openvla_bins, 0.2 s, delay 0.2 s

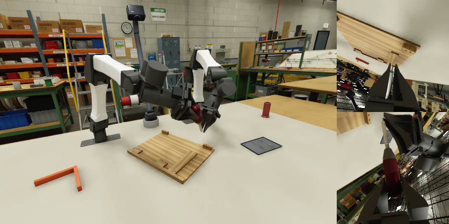R 96 3 540, 95 23 20, 11 -87 48, 35. L 156 79 688, -47 87 -11, 78 36 -51, 11. Camera 1161, -5 -94 -33

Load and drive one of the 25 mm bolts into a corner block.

124 130 125 120 139 144 85 155 128 123 141 107 114 83
